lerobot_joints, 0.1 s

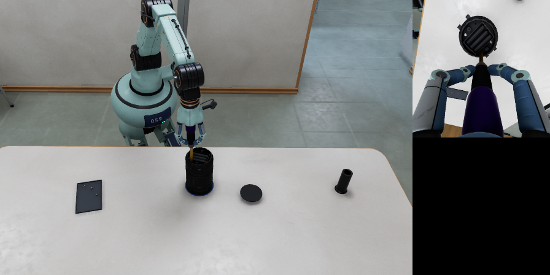R joints 11 22 75 1 72 20, 530 -105 268, 1 -1 -100, 85 -53 2, 21, tips 0 -19 146, 17 10 146, -15 9 145. Torso joints 205. Base. Camera 1341 -573 1109, -62 41 -66, 54 84 1
{"j1.pos": 11.2, "j2.pos": 22.0, "j3.pos": 75.1, "j4.pos": 1.5, "j5.pos": 71.8, "j6.pos": 20.3, "grip.pos": 15, "thumb_x.pos": 0.0, "thumb_y.pos": -18.7, "thumb_z.pos": 145.7, "index_x.pos": 17.0, "index_y.pos": 10.3, "index_z.pos": 145.8, "middle_x.pos": -14.9, "middle_y.pos": 9.2, "middle_z.pos": 145.4, "t1.pos": 204.9, "forward.pos": 0.0, "left.pos": 0.0, "turn_left.pos": 0.0}

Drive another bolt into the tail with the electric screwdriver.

{"j1.pos": 11.5, "j2.pos": 22.2, "j3.pos": 75.0, "j4.pos": 1.5, "j5.pos": 72.0, "j6.pos": 19.9, "grip.pos": 14, "thumb_x.pos": 2.0, "thumb_y.pos": 12.4, "thumb_z.pos": 125.7, "index_x.pos": -19.2, "index_y.pos": -15.6, "index_z.pos": 110.8, "middle_x.pos": 14.9, "middle_y.pos": -8.9, "middle_z.pos": 121.9, "t1.pos": 204.9, "forward.pos": 0.0, "left.pos": 0.0, "turn_left.pos": 0.0}
